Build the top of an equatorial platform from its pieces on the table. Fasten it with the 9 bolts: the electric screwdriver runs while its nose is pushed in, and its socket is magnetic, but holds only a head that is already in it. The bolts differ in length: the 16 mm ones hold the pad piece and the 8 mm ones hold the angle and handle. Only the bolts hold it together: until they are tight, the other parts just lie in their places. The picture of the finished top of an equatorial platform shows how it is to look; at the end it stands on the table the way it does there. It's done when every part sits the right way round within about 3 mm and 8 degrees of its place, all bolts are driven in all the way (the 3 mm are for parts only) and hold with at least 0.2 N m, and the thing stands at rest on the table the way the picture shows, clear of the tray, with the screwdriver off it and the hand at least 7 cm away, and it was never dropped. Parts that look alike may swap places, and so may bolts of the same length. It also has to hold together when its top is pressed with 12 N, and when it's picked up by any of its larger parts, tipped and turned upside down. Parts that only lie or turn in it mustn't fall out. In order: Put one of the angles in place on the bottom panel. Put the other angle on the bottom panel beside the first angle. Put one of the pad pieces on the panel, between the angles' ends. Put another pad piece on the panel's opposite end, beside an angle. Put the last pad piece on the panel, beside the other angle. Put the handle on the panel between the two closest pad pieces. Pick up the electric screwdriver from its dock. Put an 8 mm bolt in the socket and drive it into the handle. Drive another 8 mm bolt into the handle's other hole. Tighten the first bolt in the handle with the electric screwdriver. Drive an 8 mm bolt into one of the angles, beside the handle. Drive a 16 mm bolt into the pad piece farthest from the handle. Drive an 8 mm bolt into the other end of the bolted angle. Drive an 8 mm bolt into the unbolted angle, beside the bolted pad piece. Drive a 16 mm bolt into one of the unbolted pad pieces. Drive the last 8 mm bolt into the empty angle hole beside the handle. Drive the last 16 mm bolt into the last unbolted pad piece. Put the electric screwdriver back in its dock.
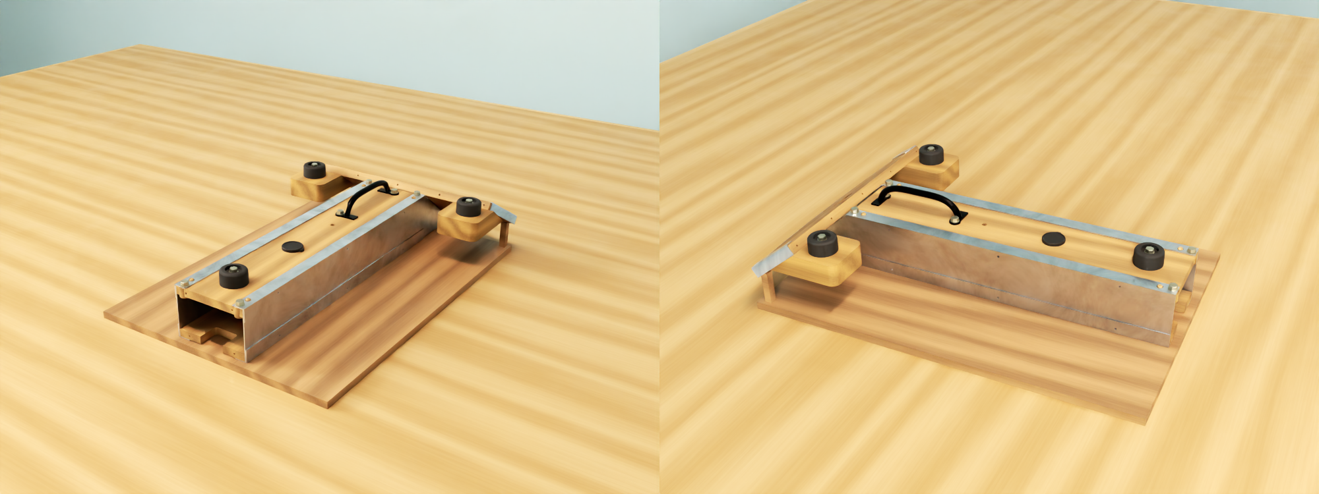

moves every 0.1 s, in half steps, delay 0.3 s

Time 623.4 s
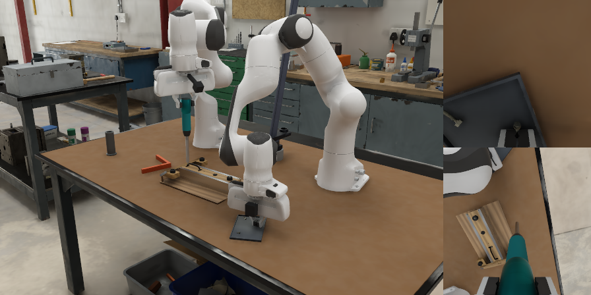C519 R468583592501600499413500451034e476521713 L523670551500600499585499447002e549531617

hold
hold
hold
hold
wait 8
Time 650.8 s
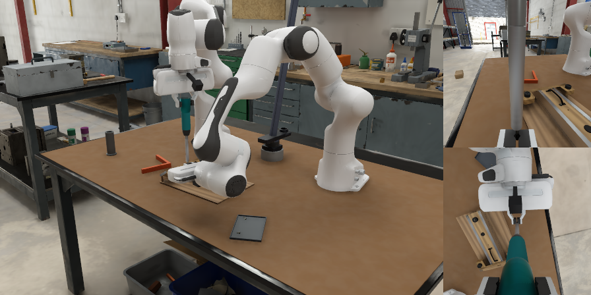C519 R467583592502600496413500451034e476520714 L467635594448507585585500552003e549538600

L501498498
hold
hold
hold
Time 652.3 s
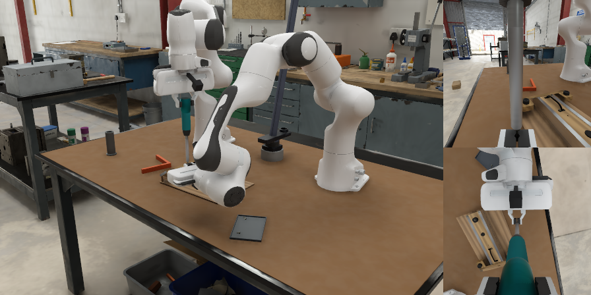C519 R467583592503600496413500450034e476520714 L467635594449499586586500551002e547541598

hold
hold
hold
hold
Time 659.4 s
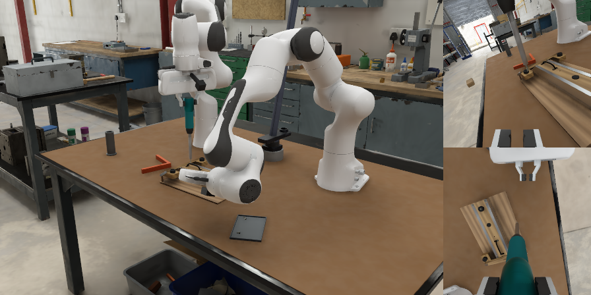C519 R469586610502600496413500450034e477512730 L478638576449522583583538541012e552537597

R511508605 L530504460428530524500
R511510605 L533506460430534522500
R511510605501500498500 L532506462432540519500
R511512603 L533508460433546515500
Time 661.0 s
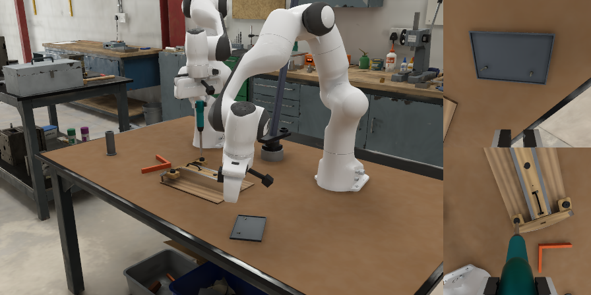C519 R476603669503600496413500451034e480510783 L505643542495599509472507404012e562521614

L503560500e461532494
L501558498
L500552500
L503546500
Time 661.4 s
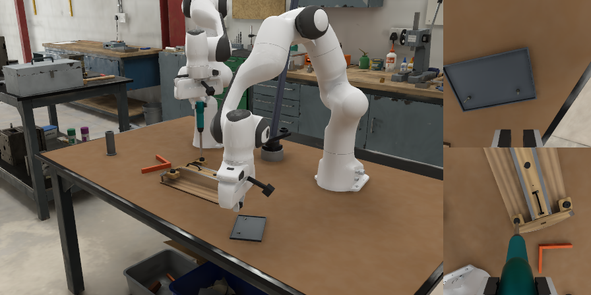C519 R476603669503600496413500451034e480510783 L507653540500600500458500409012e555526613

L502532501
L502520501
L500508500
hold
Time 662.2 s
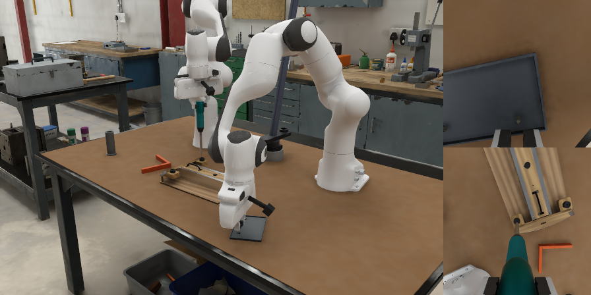C519 R476603669503600496413501451034e480510783 L508665540500600500459500409012e550532610

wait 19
R501498498 L498502499
R503498497 L498506499
R503500497 L500512497
R501502498 L501518498498500499500
R503502500 L501522498
L498516499
R500500500 L500508497
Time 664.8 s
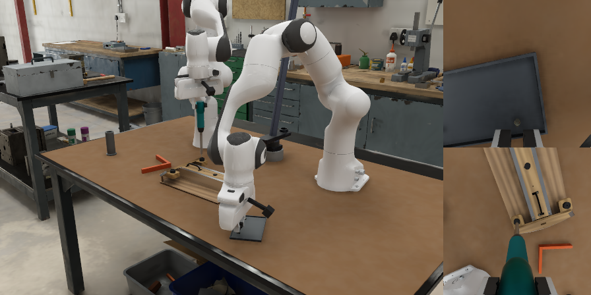C519 R476603668503600496413500451034e480510782 L507667540500600500459500409012e549533609

L500502500
L502502501
hold
hold
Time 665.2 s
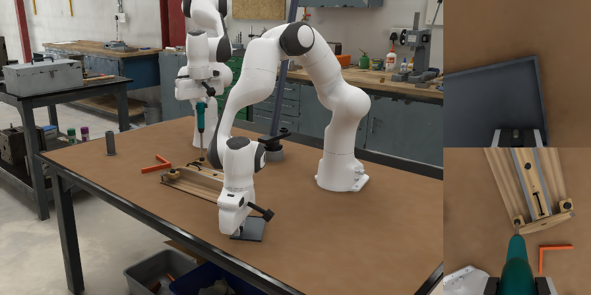C519 R476604668503600496413501451034e480510782 L507670539500600500459500409012e547536608

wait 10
L500500500500500500495
hold
hold
L500500500500500500497
hold
hold
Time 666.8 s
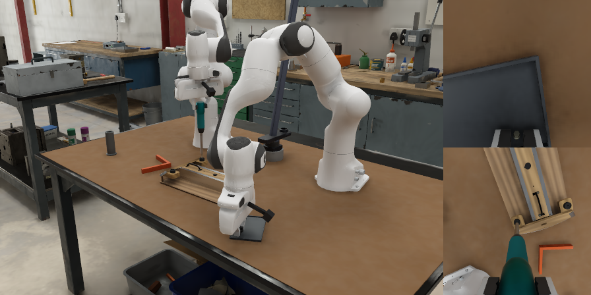C519 R476604668503600496413501451034e480510782 L507670539500600500459500409007e547536608

L500500500500500500497
L501498498
L505498497
L514498493
L516500493
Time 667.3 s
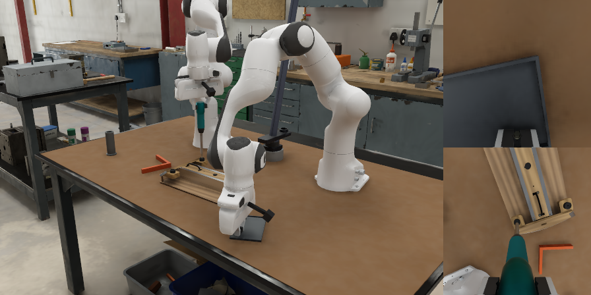C519 R476604668503600496413501451034e480510782 L507670539500600500459500409006e547536608

L509502495
hold
hold
hold
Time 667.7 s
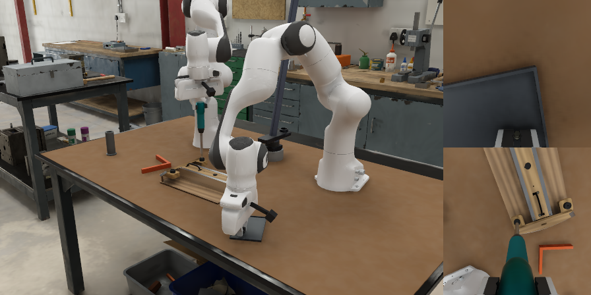C519 R476604668503600496413501451034e480510782 L510670538500600500459500409006e548535607

hold
hold
hold
L500500500500500500505
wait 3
L501498498
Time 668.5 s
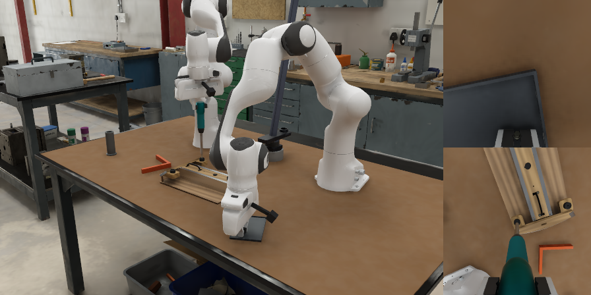C519 R476604668503600496413501451034e480510782 L510670538500600500459500409011e548535607

L501494498
L499490502500500500503
L495486503
L491486505
L488490505500500500495
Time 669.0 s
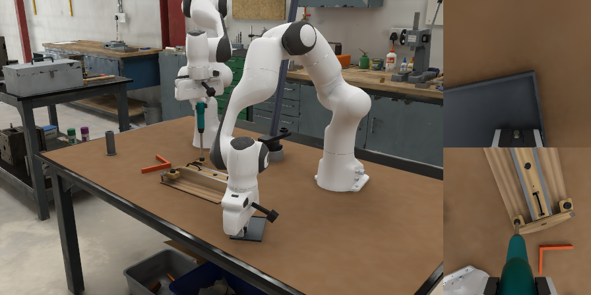C519 R476604668503600496413501451034e480510782 L510669538500600500459500409011e548535607

L486494507
hold
hold
hold
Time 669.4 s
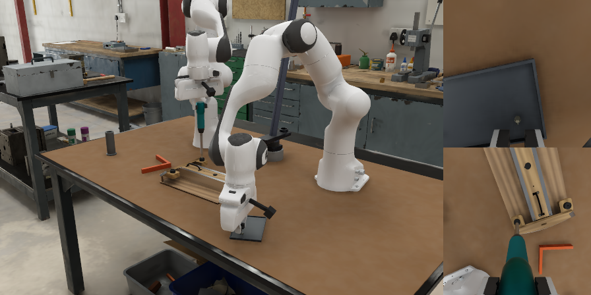C519 R476604668503600496413501451034e480510782 L508667539500600500459500409009e549533609

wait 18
L497502500
R500500500 L497506500
R500502500 L500510500
R500504500 L500514500
R500502500 L497516500
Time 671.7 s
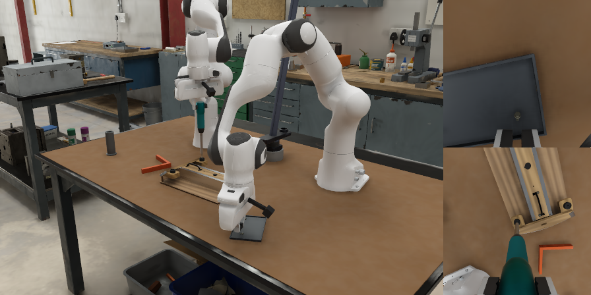C519 R476604668503600496413501451034e480510782 L507667539500600500459500409008e549533609

R500502500 L499512502
L500506500
hold
hold
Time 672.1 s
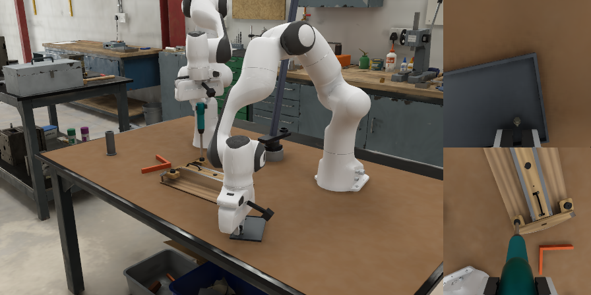C519 R476605668503600496413501451034e480510781 L507670540500600500459500409008e547536608

hold
hold
hold
hold
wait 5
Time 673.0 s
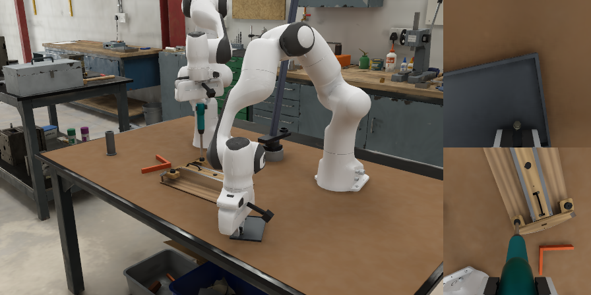C519 R476605668503600496413501451034e480510781 L507670540500600500459500409008e547536608

L500500500500502500492
R499500502
R499502502 L500500500500500500500
R499504502 L500500500500498500500
R499504502
R499504502
R499502502
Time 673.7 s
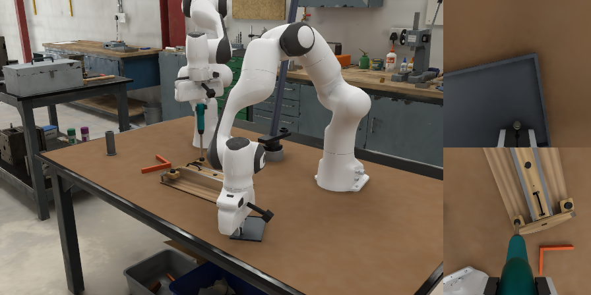C519 R476606668503600496413500451034e480510781 L507670540500600500458500409002e547536608

hold
hold
hold
hold
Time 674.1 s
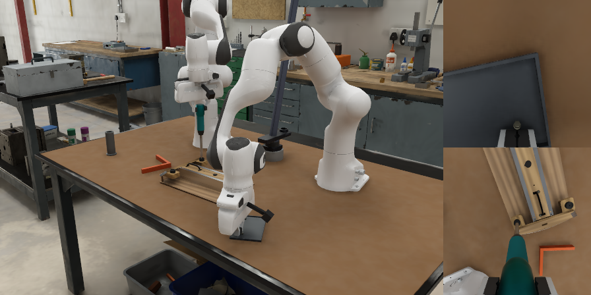C519 R476607669503600496413501451034e480509781 L507670540500600500459500409002e547536608

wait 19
R500500500
R500502500 L500498500
R499504502 L500494500
R499506502 L500484500
R500510503 L500472500e508484515
R502510501 L498452499
L499436502
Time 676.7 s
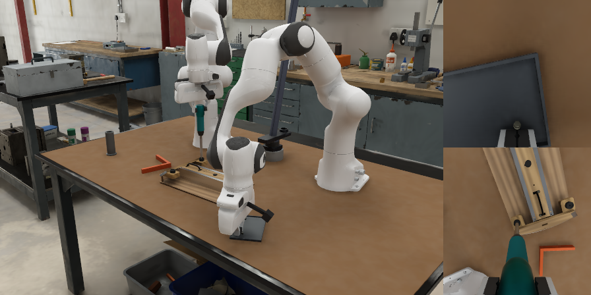C519 R476607669503600496413500450034e480509781 L507670540500600500459500409002e548535608

L499420502
L496418505503496500500
L494426508508486499500
R500508503 L490442515513476500500
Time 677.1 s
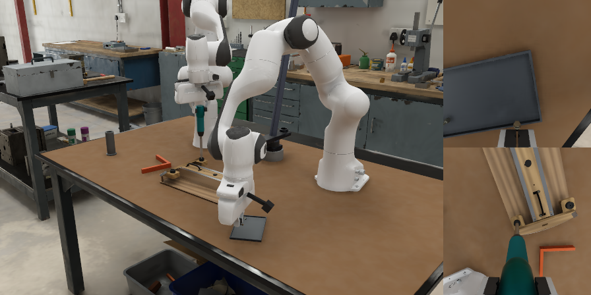C519 R476608669503600496413500451034e480509780 L507661540500600499459500409002e552530611

L482460522522460502500
L474478528527448505500e504498501
L472490534532438508500
R500506500 L468494538534434510500
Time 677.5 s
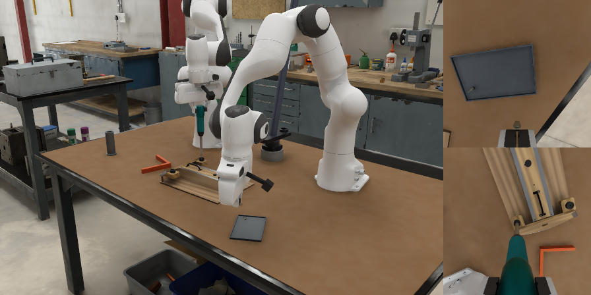C519 R476608669503600496413500451034e480509780 L506645541499600504468504405002e560522615

R502502501 L468496538534432510500
R502498501 L467496540536432507500
R502498501 L470498540538436498500
L469498537542438490500
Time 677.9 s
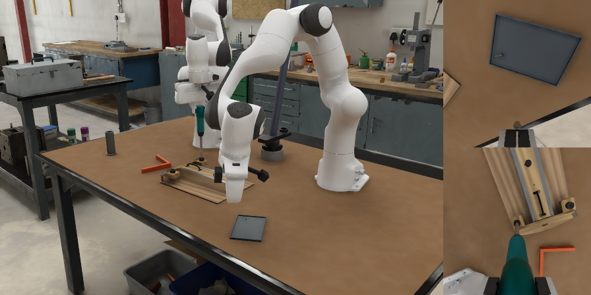C519 R476608669503600496413500451034e480509780 L499642549486596525516527405002e562521614

L468498538547442487500e482514493
L468498538553444487500
L468496536556446486500
L469496534557446485500
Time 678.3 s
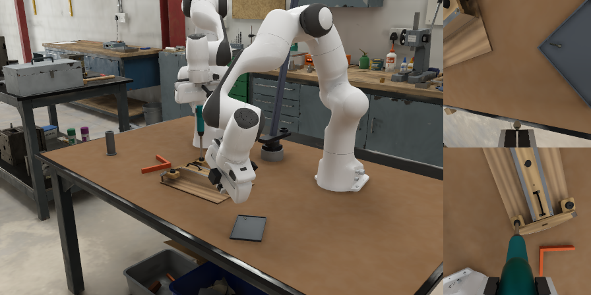C519 R476607669502600496413500451034e480509781 L493641558473587542557549434002e560523613

L469496534556450479500
L469498537558458470500
L469496537561464465500
L471496538563466462500e471532481
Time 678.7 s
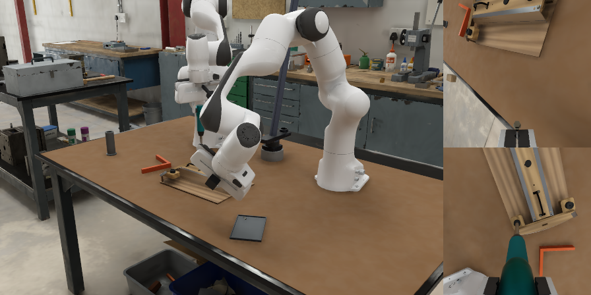C519 R476607669502600495413500451034e480509781 L486640566461570560581557485002e557526609

L471496538563468464500
L470496540562472469500
L470498540553478477500
L471500541540484484500
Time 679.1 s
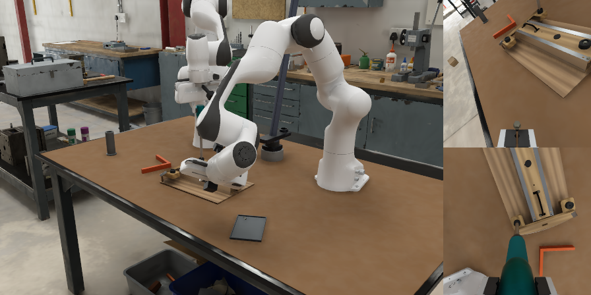C519 R476607669502600495413500451034e480509781 L480639574459551576591530529002e552532606

L475500536523490491500
L481500529511494496500
L490500518
L495500509
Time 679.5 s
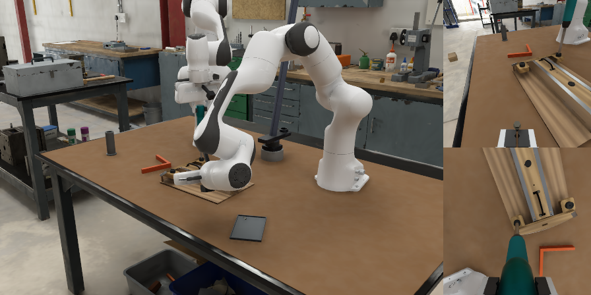C519 R476607669502600495413500451034e480509781 L474639582454532583588503547002e549536603

L499500504
hold
hold
hold
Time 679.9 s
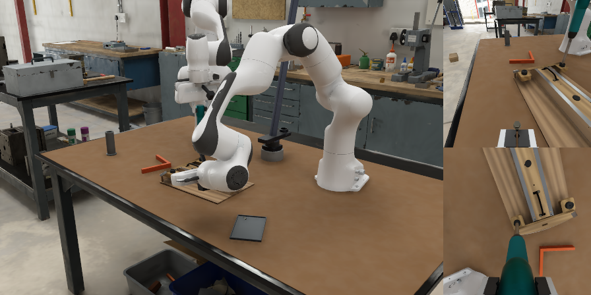C519 R476607669502600496413500451034e480509781 L472639586453528583587499550002e549536604

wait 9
R500502500
R500504500
R500508500
R499510502
hold
hold
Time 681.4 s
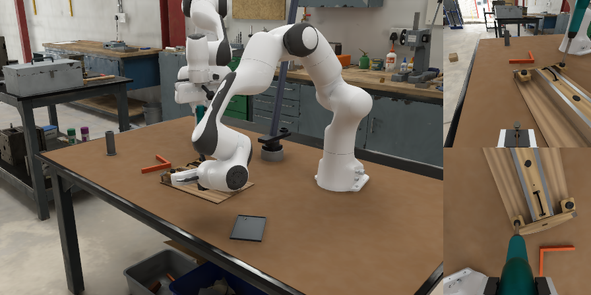C519 R476608669503600496413500451034e480509780 L472639586453528583587499550002e549536604

R500508500
hold
R502508501
hold
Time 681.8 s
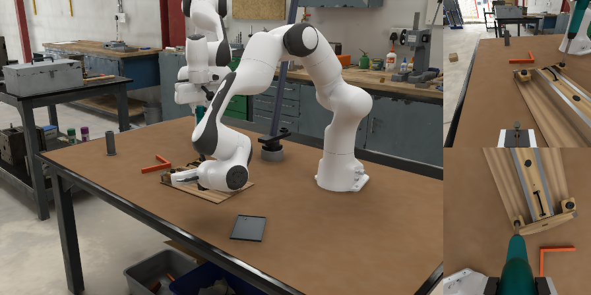C519 R476608669503600496413500451034e480509780 L472639586453528583587499550002e549536604

hold
hold
hold
hold
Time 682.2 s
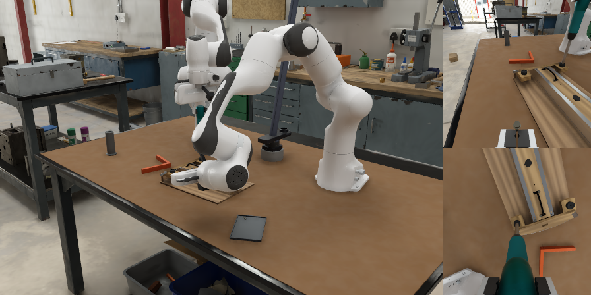C519 R476608669503600496413500451034e480509780 L472639586453528583587499550002e549536604

hold
R500506500
hold
R500508500
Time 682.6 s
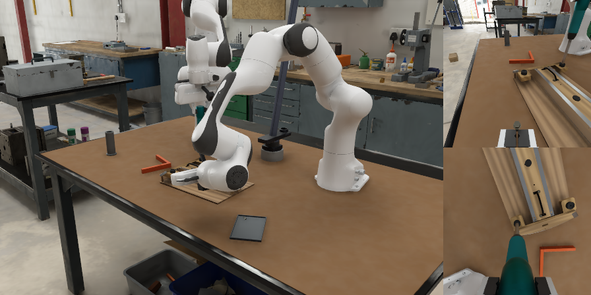C519 R476608669503600496413500451034e480509780 L472639586453528583587499550002e549536604

hold
hold
hold
hold
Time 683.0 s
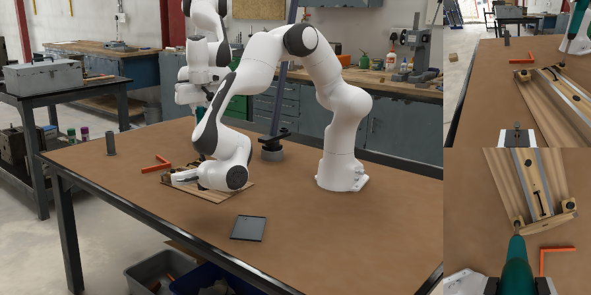C519 R476609669503600496413500451034e480509780 L472639586453528583587499550002e549536604

hold
hold
R502508501
hold
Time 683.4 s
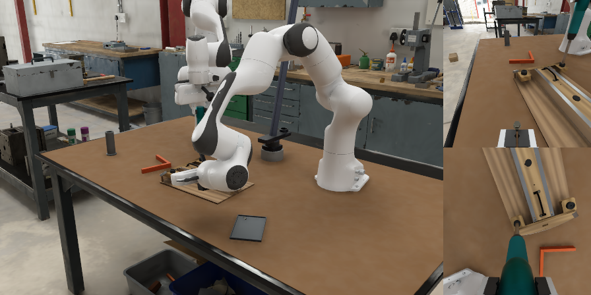C519 R476609669503600496413500451034e480509780 L472639586453528583587499550002e549536604

hold
R499506502
hold
hold
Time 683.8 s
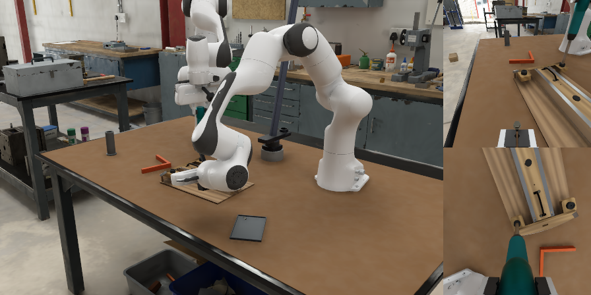C519 R476609669502600496413500450034e480509780 L472639586453528583587499550002e549536604

hold
R500508500
hold
hold
